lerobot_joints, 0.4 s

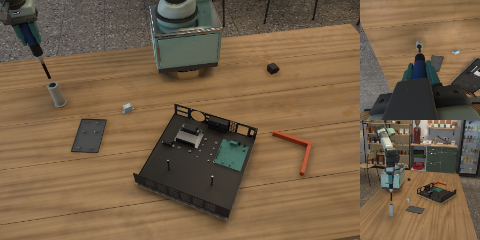R joints 100 36 38 92 -24 60 119, 141 -521 304, 0 1 -100, -10 99 1, 33. Camera 1050 -164 892, -64 8 -76, 15 99 -2
{"j1.pos": 99.7, "j2.pos": 36.0, "j3.pos": 37.8, "j4.pos": 92.2, "j5.pos": -24.4, "j6.pos": 60.4, "j7.pos": 119.3, "grip.pos": 35}

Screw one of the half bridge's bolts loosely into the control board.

{"j1.pos": 100.2, "j2.pos": 35.0, "j3.pos": 39.3, "j4.pos": 94.4, "j5.pos": -24.8, "j6.pos": 59.8, "j7.pos": 117.7, "grip.pos": 1}
